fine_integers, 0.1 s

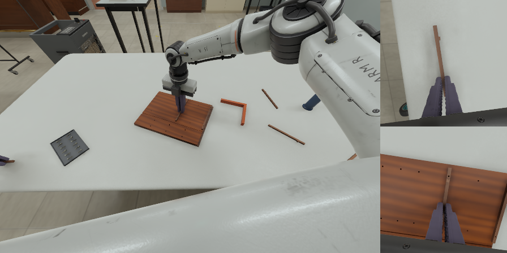R 559 -60 30, 1 1 -100, -54 -84 -1, 6. L 447 642 26, 0 0 -100, 99 -11 0, 7. Base. Head -12 55. Camera 140 -15 486, 56 -12 -82, -21 -98 0
55943,-5999,2951,-30020,8824,-36,557,44713,64222,2551,-23374,-20950,10,702,0,0,0,-2091,9617

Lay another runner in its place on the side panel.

55930,-6017,2781,-30027,8826,-36,1957,44721,64221,2797,-23371,-20949,12,0,2,7,0,-2076,9613
